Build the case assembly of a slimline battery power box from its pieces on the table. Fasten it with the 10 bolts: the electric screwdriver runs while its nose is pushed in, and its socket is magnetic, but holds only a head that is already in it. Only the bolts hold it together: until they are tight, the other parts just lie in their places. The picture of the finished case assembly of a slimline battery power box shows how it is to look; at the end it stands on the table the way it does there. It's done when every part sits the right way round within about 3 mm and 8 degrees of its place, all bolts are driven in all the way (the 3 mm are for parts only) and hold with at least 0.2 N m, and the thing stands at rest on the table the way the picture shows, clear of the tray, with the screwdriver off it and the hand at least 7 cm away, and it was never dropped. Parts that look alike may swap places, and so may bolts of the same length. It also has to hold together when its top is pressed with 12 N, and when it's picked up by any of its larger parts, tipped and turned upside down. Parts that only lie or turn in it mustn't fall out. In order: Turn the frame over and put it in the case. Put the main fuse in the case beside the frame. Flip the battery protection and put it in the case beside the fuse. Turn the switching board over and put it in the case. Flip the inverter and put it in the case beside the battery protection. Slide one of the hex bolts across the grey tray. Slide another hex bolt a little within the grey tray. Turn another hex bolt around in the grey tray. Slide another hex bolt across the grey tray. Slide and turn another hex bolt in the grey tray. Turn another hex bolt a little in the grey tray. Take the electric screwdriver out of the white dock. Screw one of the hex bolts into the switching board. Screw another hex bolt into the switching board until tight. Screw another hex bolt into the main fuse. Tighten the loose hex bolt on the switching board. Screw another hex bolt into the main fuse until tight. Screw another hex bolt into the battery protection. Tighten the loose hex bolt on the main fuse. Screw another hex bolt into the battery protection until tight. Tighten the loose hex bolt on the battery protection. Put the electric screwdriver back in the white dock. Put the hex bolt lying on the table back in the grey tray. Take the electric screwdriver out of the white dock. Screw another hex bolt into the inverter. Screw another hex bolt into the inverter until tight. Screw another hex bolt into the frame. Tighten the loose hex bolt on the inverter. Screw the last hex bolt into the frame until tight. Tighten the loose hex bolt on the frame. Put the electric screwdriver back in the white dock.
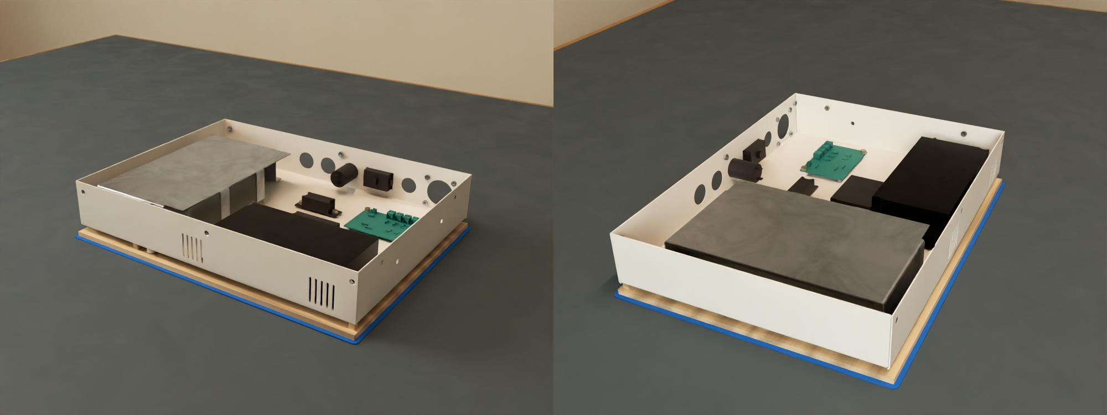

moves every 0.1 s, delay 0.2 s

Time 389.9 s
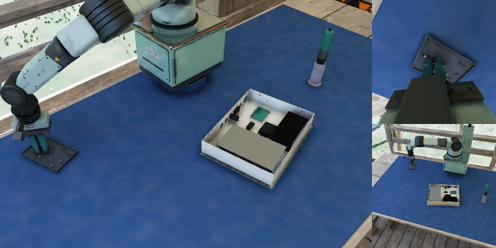C543 R393710447500600500598500519010e458602453

R500501501500500500497
hold
R500500500
R500500500500500500497
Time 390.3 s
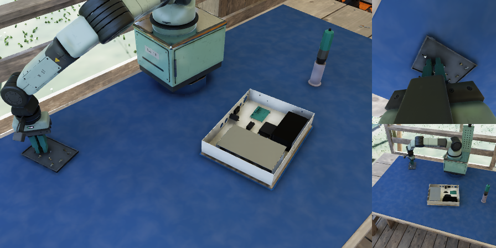C543 R393710447500600500598500519007e458602453

hold
R500500500
hold
R500499500
R500498500
R500498499
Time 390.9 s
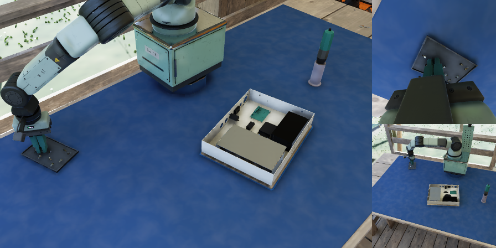C543 R393710447500600500598500519006e458602453

hold
hold
hold
hold
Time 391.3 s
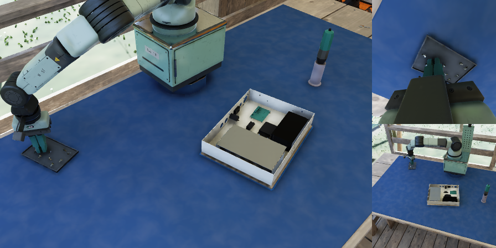C543 R393710447500600500598500519006e458602453

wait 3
R500499500
R500496500
R500493500500505500500
R500495500500523500500
R500498500500541500500
R500500500500550500500
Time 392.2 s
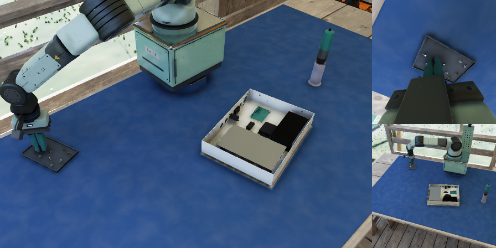C543 R393708447500600500600500505006e459601453

R499500500500552500500
R500500500500552500500
R500500500500551500500
R500500500500552500500
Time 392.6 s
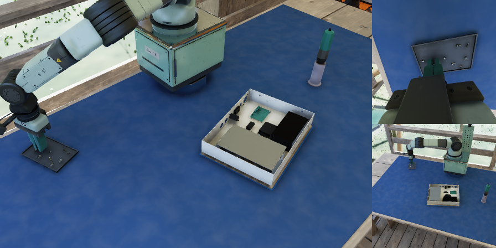C543 R393708447500600500577500436006e461605451

R500500500500551500500
R500501500500551500500
R500501500500552500500
R499500500500551501500
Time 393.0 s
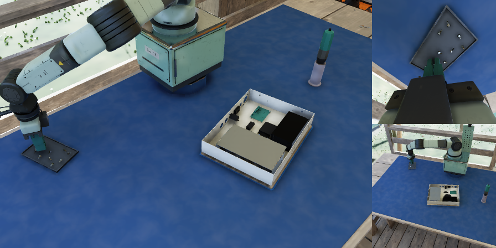C543 R393708447500600500512500401006e463607450

R500499504500547500500
R497499520500529500500
R495499532500510500500
R496503524e494502502
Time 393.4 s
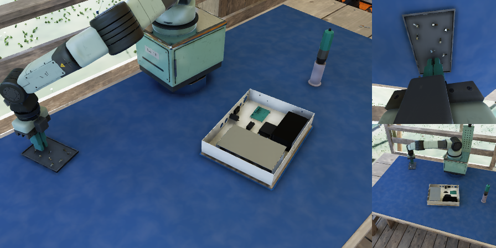C543 R392707450500600500452500412006e463608450

R499507508
R500508501
R500505500
R500502500
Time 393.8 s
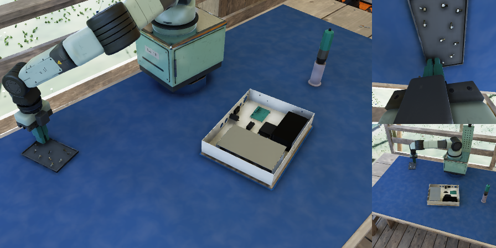C543 R391710457500600500451500413006e461609451

R500501500
hold
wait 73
R500500500500501500505
hold
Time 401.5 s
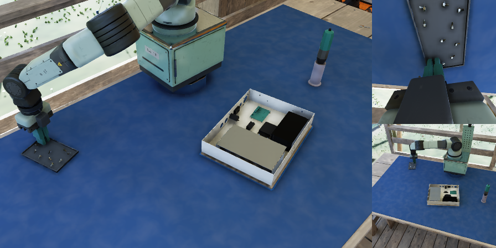C543 R391710457500600500451500413006e461610451

hold
hold
R501495499500499499500
R502486499499497498500
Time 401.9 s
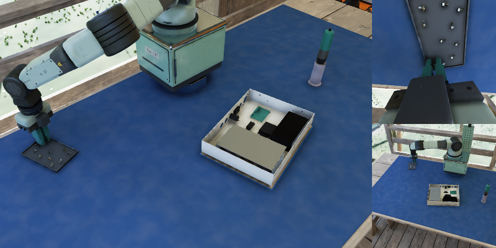C543 R391710457500600500450500413011e461610451

R505482496498493496503
R511486493497489493500
R517492489496487491500
R520496488496486490500
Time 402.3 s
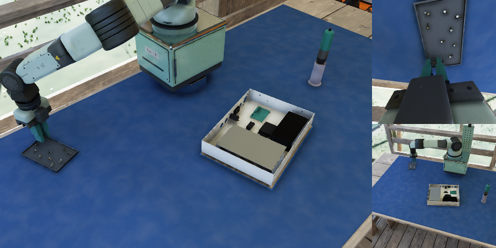C543 R394704455506600497459500409014e461605452

R522498486497485489500
R524500486497485488500
R524500487498485489500
R525500487498485489500
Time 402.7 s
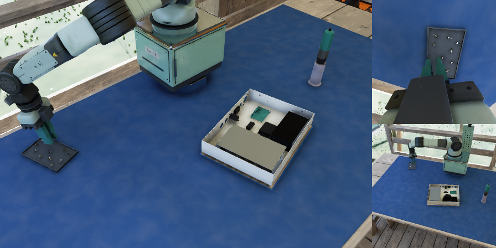C543 R403703449522597495480500402014e459603452

R523499489499486490500
R521499491500488490500
R516500493500491492500
R512503496500493495500
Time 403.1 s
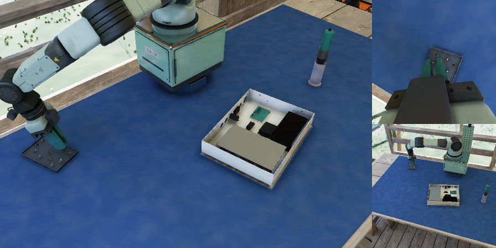C543 R413703444537593500500500400014e459604452

R508504498500496497500
hold
R500501499500500499500
hold
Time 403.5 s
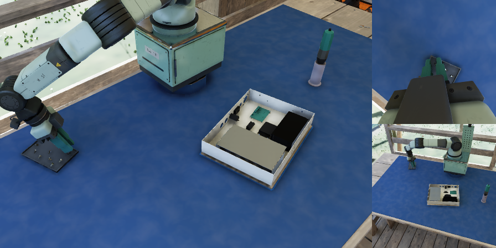C543 R416704443542591503507500400014e459606452

R500500500
hold
hold
hold
hold
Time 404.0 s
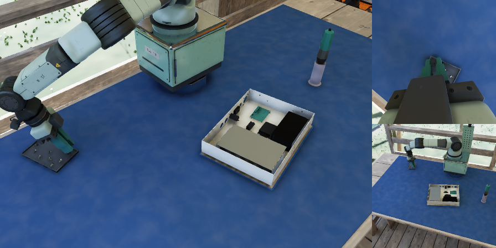C543 R416704443542591503507500400014e459606452

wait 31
R500502500
R500507500
R499510500
R500509500
R500507500
R501505500
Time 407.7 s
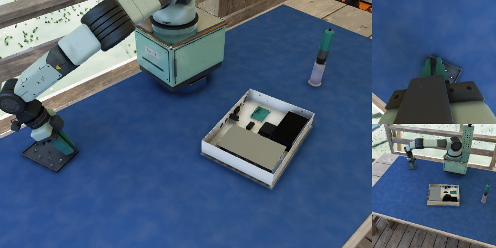C543 R416707443542591503507500400014e458608452

R500503500
hold
hold
R500500501500500500497
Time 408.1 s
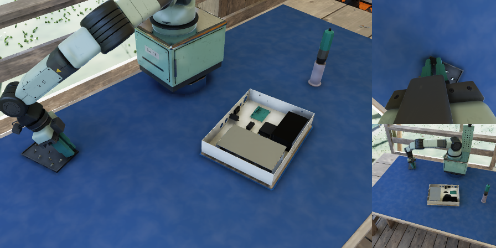C543 R416709443542591503507500400014e458609452

R500500501500500500497
R500500500
R500500499500500500497
hold
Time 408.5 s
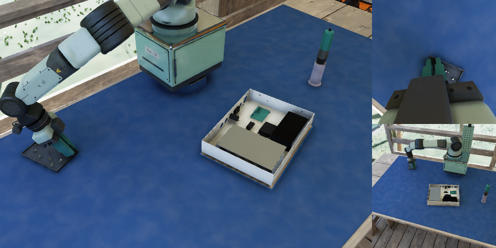C543 R416709443542591503507500400011e458609452

R501500500500500500497
hold
R500500500
R499500500500500500506
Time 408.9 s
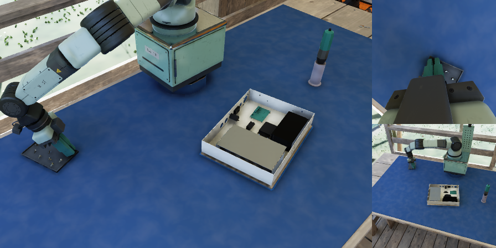C543 R416709443542591503507500400006e458609452

R499499500
R500498500
R500498500
hold
hold
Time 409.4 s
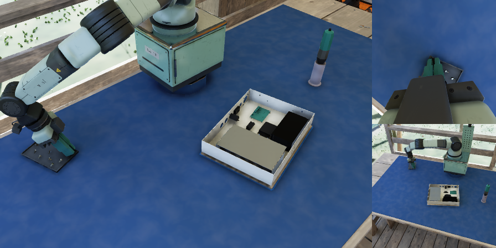C543 R416708443542591503507500400006e458609452

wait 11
R500500500500503500500
R500500499500510500500
R500500498500516500500
R500500498500518500500
